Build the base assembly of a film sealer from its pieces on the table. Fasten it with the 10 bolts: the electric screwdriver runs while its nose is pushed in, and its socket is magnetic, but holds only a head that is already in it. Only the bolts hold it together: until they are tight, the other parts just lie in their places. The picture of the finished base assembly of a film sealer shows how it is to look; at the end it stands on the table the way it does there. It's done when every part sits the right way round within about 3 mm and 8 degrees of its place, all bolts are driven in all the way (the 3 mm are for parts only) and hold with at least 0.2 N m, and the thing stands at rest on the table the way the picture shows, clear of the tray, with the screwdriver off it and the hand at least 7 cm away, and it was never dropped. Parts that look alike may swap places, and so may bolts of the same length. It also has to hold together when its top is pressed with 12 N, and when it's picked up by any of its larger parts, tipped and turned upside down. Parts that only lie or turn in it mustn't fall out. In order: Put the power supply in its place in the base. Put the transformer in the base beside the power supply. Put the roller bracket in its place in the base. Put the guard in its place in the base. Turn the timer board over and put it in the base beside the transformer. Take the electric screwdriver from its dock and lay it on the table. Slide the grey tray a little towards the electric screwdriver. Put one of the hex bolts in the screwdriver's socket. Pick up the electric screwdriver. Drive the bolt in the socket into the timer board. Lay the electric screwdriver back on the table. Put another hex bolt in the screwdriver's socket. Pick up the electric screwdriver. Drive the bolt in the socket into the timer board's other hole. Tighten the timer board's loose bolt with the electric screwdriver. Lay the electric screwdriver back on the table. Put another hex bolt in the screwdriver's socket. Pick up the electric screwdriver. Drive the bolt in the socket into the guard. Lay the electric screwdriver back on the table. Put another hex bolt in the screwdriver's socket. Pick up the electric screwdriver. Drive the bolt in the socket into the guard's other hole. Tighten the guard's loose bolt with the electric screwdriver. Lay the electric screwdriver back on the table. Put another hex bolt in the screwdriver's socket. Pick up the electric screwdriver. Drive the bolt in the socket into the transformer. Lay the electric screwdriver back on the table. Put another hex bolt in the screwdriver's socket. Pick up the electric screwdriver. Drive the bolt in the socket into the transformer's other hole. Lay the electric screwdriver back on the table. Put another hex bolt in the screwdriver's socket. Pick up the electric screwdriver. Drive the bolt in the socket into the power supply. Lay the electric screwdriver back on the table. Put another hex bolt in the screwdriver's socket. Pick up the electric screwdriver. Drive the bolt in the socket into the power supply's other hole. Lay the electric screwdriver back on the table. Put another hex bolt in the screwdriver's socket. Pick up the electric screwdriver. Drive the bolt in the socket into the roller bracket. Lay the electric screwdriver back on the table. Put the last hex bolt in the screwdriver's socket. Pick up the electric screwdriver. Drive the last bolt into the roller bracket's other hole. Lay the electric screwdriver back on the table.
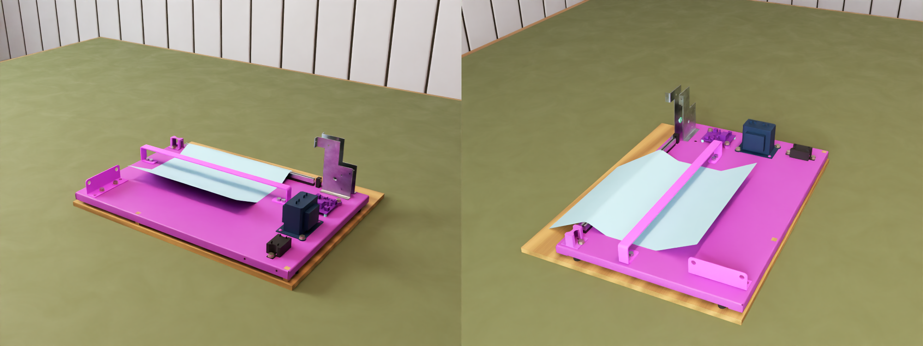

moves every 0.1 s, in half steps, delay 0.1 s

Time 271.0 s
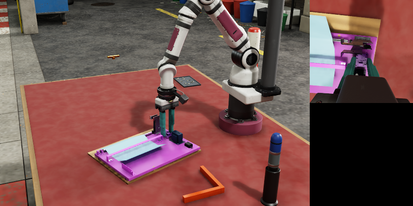C523 R509667575501600499577500564027

R500502500
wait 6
R502502500500500500514
R502502500500500500509
hold
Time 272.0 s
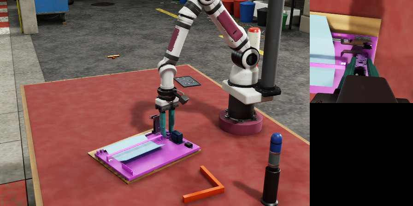C523 R510667575500600499577500564027

hold
hold
R500496500
R500492500
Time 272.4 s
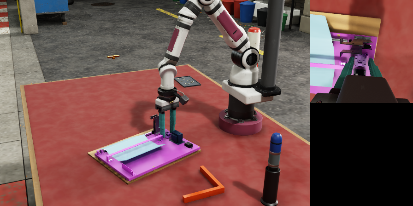C523 R510667575500600499577500564036

R500484502
R500478502
R500480500
R500486500
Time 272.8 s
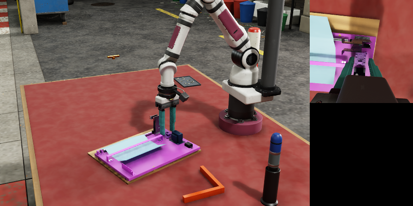C523 R510664575500600499577500564036

hold
hold
hold
hold
hold
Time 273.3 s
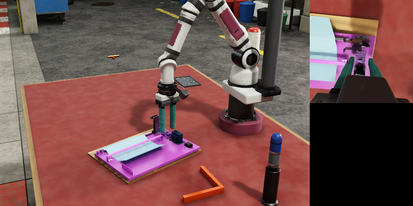C523 R510662575500600499577500564036

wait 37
R500504500
R500510500
R500514498
R500516498
R498516498500498500500
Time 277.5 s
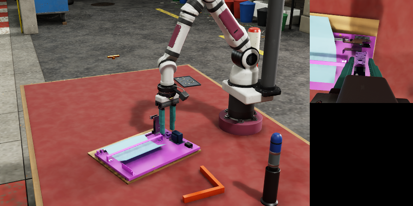C523 R510665575501600499577500564036

R498512500
R500508500
hold
hold
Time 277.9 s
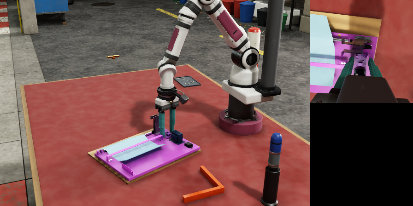C523 R510667575501600499576500565036

R500500500500500500464
hold
hold
hold
hold
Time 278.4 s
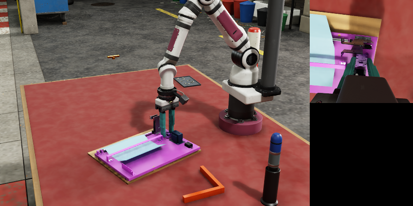C523 R510667575501600499576500565028

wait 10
R500498500
hold
R498498500
R500496500
